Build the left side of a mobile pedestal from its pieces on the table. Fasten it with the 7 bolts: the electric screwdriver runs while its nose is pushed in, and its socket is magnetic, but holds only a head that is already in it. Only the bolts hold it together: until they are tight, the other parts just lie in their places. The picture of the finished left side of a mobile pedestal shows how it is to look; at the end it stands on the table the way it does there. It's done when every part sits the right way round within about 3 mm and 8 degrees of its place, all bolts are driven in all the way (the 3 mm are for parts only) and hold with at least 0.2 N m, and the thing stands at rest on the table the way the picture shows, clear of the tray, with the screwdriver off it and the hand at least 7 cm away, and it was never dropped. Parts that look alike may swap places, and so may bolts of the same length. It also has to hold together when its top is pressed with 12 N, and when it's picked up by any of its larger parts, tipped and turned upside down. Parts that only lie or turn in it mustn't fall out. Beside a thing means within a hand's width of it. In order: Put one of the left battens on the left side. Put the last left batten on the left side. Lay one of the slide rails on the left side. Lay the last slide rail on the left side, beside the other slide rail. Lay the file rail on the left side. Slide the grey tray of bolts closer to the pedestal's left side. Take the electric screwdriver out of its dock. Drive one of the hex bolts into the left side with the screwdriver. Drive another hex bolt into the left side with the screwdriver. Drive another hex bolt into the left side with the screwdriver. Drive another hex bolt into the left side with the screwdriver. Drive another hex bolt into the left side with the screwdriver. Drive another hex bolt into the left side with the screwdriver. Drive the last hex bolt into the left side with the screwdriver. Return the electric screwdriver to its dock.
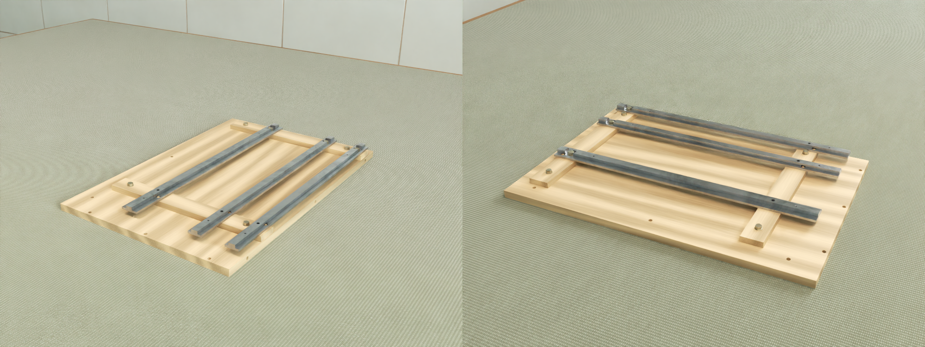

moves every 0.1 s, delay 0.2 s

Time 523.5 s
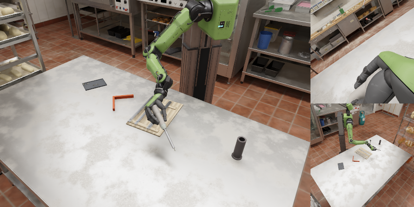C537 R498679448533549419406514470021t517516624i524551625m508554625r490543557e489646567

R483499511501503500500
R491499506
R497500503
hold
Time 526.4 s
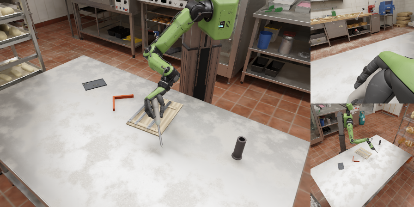C537 R496675455505580440402491480021t517516624i524551625m508554625r490543557e495649560

R503486507518501506500
R500488509518501505500
R498490509518500504500
R498492509518500503500
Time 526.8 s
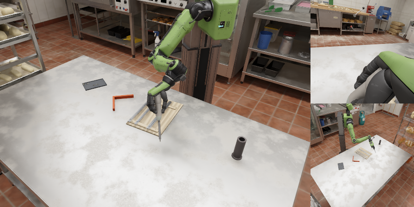C537 R496671459496593463403488479021t517516624i524551625m508554625r490543557e501650551

R498494509515499502500
R497496508512499501500
R497497507509499501500
R498497506508500501500
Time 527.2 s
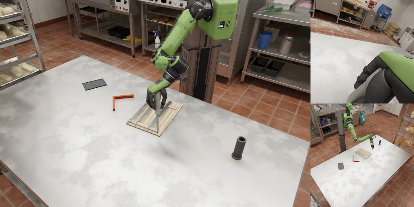C537 R495669464493598484404489475021t517516624i524551625m508554625r490543557e504649546

R498498505506500500500
R499498503505499500500
R499499503504499500500
R499500504503500500500
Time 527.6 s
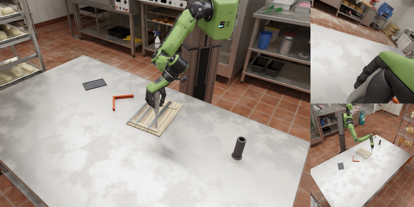C537 R494668466493600493404491474021t517516624i524551625m508554625r490543557e505648544

R499502504503500500500
R499504503503499500500
hold
hold
